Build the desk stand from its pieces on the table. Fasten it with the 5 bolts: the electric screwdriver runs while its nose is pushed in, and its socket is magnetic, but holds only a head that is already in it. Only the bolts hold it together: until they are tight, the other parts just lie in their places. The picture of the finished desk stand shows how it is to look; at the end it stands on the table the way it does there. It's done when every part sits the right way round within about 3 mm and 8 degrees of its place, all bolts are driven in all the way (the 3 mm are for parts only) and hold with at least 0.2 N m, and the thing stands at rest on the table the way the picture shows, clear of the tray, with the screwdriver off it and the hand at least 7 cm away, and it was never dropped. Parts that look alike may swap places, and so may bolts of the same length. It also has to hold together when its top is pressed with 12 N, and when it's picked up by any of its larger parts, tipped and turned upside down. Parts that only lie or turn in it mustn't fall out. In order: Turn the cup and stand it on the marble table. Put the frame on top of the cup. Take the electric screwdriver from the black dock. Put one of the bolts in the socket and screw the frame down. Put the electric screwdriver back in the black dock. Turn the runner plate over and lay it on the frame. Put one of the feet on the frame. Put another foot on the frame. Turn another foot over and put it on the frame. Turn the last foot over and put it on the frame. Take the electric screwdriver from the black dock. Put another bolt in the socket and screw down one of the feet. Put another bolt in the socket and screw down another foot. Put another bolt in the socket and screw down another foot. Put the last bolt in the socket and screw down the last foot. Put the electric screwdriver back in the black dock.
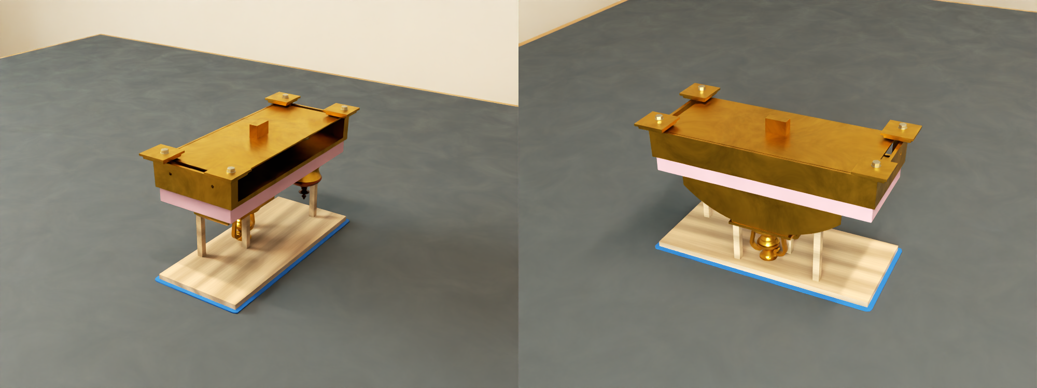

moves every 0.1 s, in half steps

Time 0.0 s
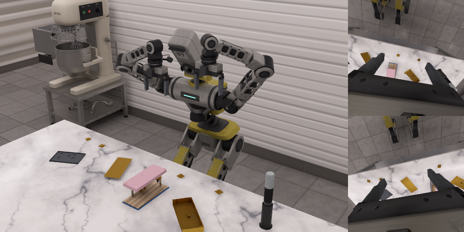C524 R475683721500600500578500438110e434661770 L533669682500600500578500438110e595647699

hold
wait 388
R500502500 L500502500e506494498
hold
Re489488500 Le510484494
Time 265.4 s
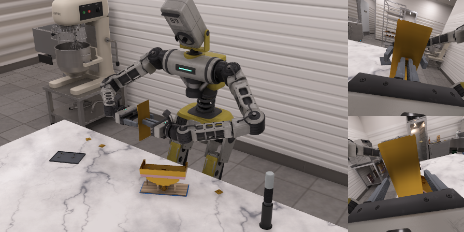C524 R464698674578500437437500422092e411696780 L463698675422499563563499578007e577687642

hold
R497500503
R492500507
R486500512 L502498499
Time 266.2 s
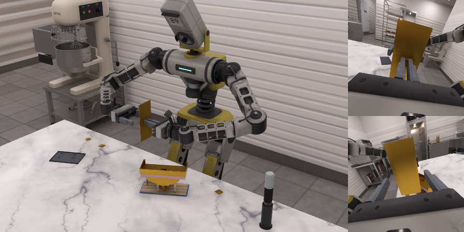C524 R459698678578500437437500422092e411695784 L465698673422500563563499578007e579686642

R495492504 L510500487495500487500
R499488503 L513500484490500476500
R500490500 L520500475487498462500
R500494500 L525502466482496451500e510404481
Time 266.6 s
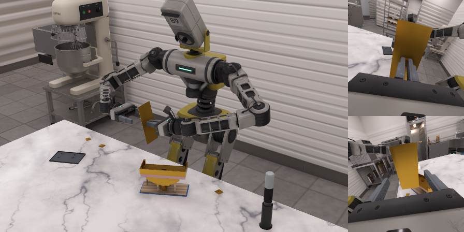C524 R458696678578500437437500422092e410694785 L468698669423517562562493578007e581676640

R500496500 L528506463478494446500
L528512463476494445500
L527520465476490445500
L526532468476488445500
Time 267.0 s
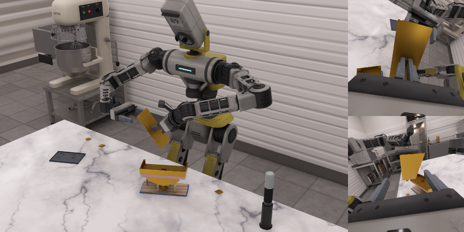C524 R458696678578500437437500422092e410694785 L475702661438561549551483585007e580657638

L525542471476486445500e462430498
L525546471474486446500
L525546471473484448500
R500500500 L527546470471482449500
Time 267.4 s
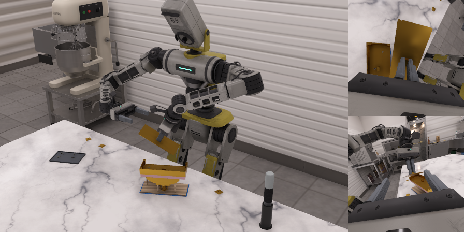C524 R458696678578500437437500422092e410693785 L480712654464589529534484593007e571643637

L527544470469482450500
L525542471469482454500e428468509
L520536475471484460500
L516530481479488470500e447500506
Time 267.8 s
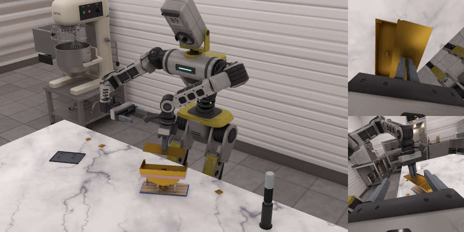C524 R458696678578500437437500422092e410693785 L485721648493600505518497598007e556635639

Re496496500 L511526489486492482500
L507522495492496490500e484516498
L502514499
L500508500
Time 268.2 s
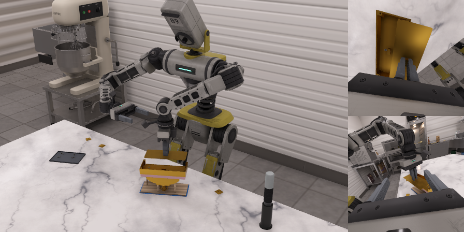C524 R458695678578500437437500422092e410693785 L487725647500600499515501599007e551638639

L500504500
hold
hold
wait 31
L499502492
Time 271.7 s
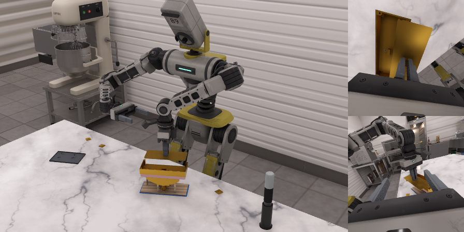C524 R458695678578500437437500422092e410693785 L486726647499600500516501599007e551638639

L496504480
L493506462
L490508448500498500500
L491512452
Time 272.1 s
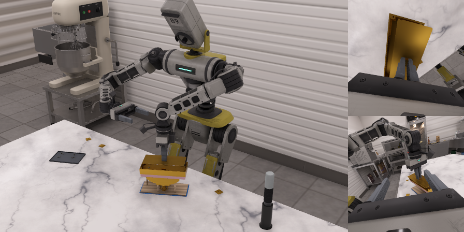C524 R458696678578500437437500422092e410693785 L485727638499600500515500599007e551641639

L495514465
L499514481
L501510491
L501506497
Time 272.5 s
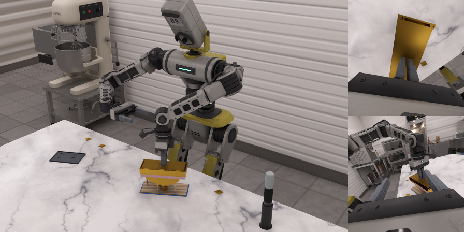C524 R458695678578500437437500422092e410693785 L485730634499600500515500599007e550643638

L500502500
L500502500
L500504500
hold
